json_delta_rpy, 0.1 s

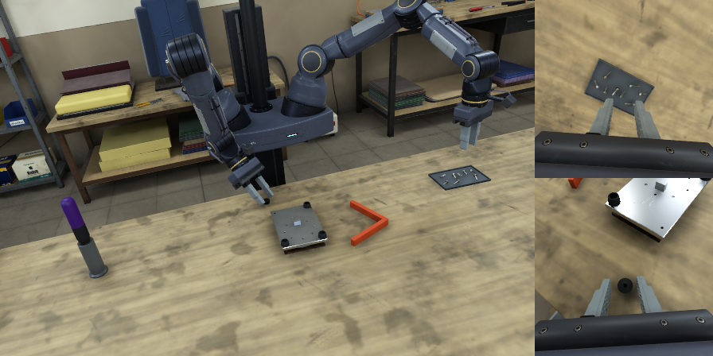R 368 -93 20, 50 42 -76, 64 -77 0, 36. L 504 497 133, 0 0 -100, 34 -94 0, 30. Base. Camera 1398 -246 688, -85 14 -50, 23 97 -12

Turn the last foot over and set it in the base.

{"right": {"position": {"x": 0.4, "y": 0.2, "z": 0.1}}}
